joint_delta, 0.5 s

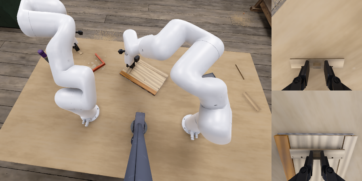R joints 77 36 -32 103 23 47 -28, 437 99 53, 2 -1 -100, 89 -46 3, 17. L joints -2 39 -29 102 25 46 -80, 572 588 32, 0 0 -100, -61 -79 0, 36. Camera -100 7 785, 41 5 -91, 12 -99 0

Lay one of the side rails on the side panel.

R498505504500503495500483
